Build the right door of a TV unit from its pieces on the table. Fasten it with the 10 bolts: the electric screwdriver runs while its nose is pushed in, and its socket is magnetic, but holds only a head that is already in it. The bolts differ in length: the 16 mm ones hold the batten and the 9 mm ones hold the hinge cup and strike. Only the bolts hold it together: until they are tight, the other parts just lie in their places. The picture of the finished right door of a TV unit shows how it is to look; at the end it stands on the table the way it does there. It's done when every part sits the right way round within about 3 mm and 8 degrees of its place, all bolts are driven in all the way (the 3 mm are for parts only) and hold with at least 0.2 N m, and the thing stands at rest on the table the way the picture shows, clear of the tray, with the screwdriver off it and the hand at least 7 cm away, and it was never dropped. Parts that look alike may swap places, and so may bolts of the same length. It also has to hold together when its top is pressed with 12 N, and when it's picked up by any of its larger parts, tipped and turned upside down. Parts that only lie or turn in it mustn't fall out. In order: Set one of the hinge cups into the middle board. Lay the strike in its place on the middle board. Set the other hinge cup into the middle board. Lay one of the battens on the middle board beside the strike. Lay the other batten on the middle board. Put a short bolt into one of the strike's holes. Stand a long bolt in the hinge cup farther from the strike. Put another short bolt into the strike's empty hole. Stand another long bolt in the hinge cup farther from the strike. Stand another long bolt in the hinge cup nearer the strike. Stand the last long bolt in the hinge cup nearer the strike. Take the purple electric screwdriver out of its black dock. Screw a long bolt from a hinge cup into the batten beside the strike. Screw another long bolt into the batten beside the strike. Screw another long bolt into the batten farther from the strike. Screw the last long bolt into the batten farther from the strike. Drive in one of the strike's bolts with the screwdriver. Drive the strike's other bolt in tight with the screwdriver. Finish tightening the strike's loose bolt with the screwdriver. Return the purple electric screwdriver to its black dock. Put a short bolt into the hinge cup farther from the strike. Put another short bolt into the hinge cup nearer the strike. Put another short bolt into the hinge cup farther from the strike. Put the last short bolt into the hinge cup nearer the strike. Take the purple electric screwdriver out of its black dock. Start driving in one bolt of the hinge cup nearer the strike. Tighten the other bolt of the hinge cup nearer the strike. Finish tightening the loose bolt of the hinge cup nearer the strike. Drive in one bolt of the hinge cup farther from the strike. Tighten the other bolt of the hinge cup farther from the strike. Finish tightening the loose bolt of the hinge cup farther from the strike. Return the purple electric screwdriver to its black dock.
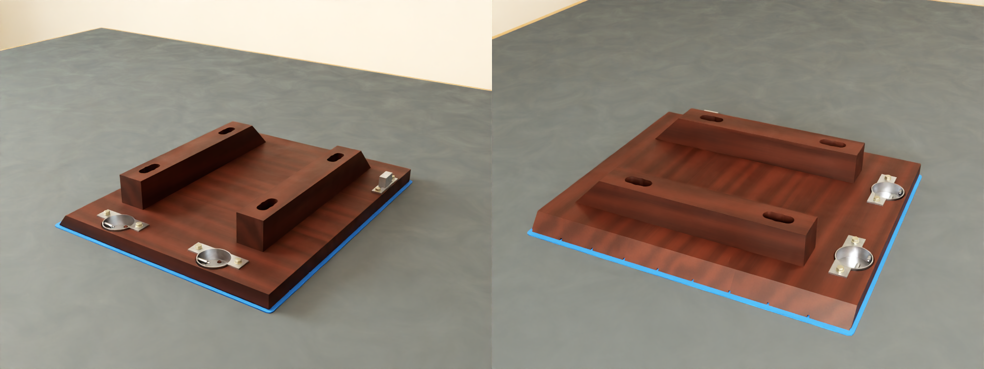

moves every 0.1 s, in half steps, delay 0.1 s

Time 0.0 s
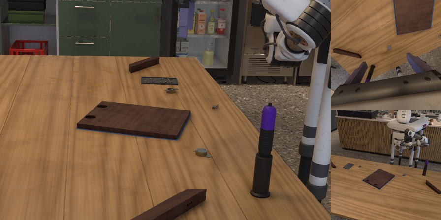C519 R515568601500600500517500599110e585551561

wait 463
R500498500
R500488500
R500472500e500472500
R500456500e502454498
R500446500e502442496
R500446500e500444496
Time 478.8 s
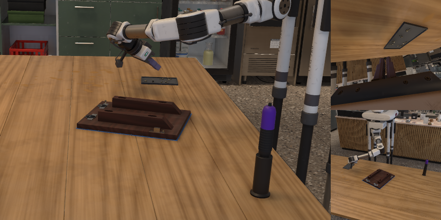C519 R499633765563564544443499582006e524576680

R496500426488468512500
R496500428486468512500
R496502428486466512500
R496502428486466510500
R498502428486466510500
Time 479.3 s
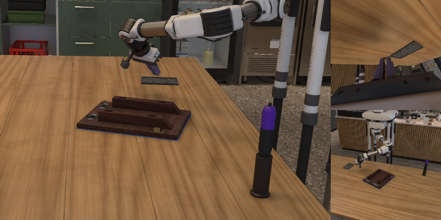C519 R498633745539576552421500561006e541569661

R498500426484468508500e565458459
R496500422484468508500
R496500420484466506500
R498502422482466506500
R498502424482466506500
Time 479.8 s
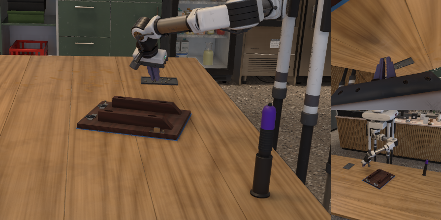C519 R497633725518585549406500534006e558560651

R498500424482468504500
R496500424482468502500
R496500428482466502500
R498500430482466500500
R498502428482466500500
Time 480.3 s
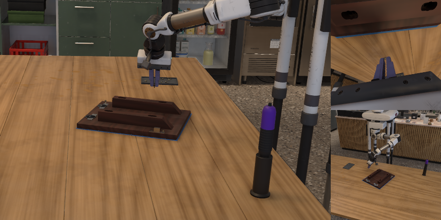C519 R496633706501593537400500505006e571550647

R498502428480466498500
R500502428480466498500
R500500428482468496500e512458506
R496500426484466496500
R494500426482466494500
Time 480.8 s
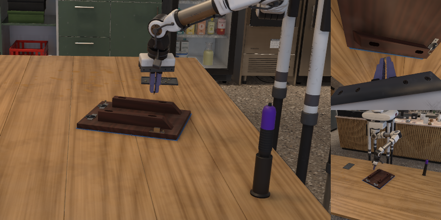C519 R496634687495598521403500474006e577540647

R494502426482466494500
R494500426482468492500e496488504
R496500426484468492500e500508498
R498500426484466490500
R498500424486466490500
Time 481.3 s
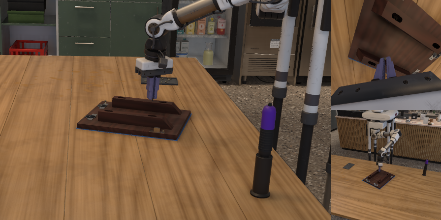C519 R495634668497600505416500446006e576536648

R496498422486466488500
R496498424486466488500
R496498426486466486500
R496500428488468486500
R496502428490468486500
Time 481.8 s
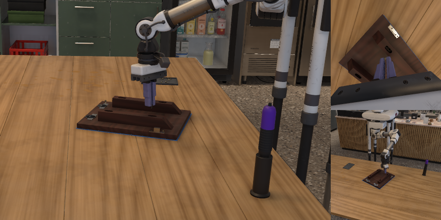C519 R494633648509599493436500423006e571535650

R498502424490466484500
R499516436490472486500
R499538458494480490500
R502548480496490496500
R504542494498496498500
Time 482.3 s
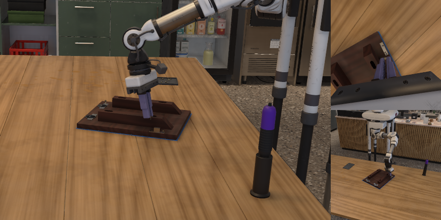C519 R494639633522597490456500410006e562541652

R504528500
R502514502
hold
hold
hold
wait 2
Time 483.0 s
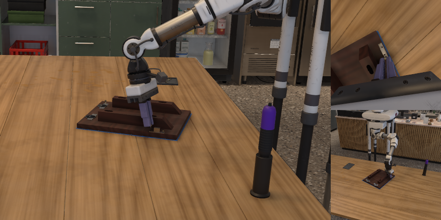C519 R494644633522597489457500410006e560545651

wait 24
R500502498
R498504498500500502500
R498506498
R500504498
R502504498
R502504500
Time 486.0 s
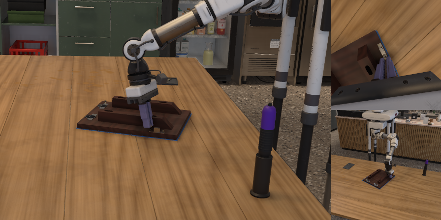C519 R494645633521597489457500410006e560546651

R500506500
hold
R500504498
hold
R502502500
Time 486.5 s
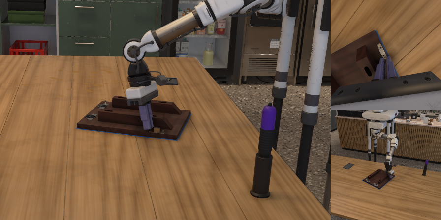C519 R494646632521597489457500410006e560546651

hold
hold
hold
R498500500
R498502500
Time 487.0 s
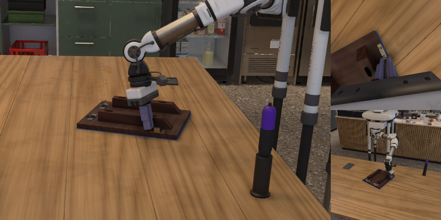C519 R494646632521597489457500410006e560546651

R500502500
R502502500
R502502500
hold
R500502500
